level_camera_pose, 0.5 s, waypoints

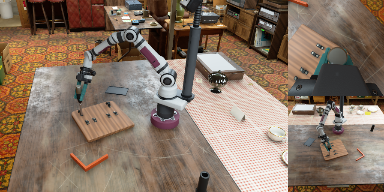R -345 783 1237, -26 87 -43, -86 0 52, 32. Camera 932, 2 52 85, 100 -3 0
R414696559474587457414500552032

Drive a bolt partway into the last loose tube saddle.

R414696559474587457414500552000
